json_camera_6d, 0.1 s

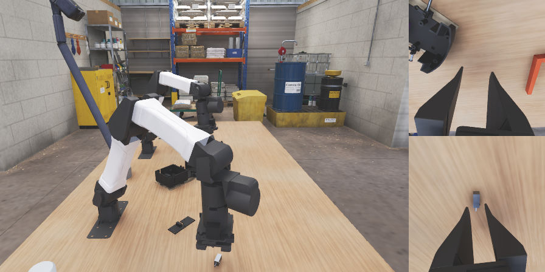R 36 268 635, 4 96 28, 99 1 -17, 24. L -32 33 1187, 11 96 26, 35 -28 89, 40. Camera 498, -1 -96 -30
{"right": {"position": [0.036, 0.268, 0.635], "rotation": [0.160, -0.285, 0.945, 0.986, 0.005, -0.165], "gripper": 0.024}, "left": {"position": [-0.032, 0.033, 1.187], "rotation": [-0.930, 0.005, 0.367, 0.351, -0.282, 0.893], "gripper": 0.040}}

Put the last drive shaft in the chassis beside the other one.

{"right": {"position": [0.037, 0.271, 0.633], "rotation": [0.297, -0.287, 0.911, 0.955, 0.064, -0.291], "gripper": 0.024}, "left": {"position": [-0.021, 0.017, 1.222], "rotation": [-0.952, 0.042, 0.302, 0.278, -0.285, 0.917], "gripper": 0.040}}
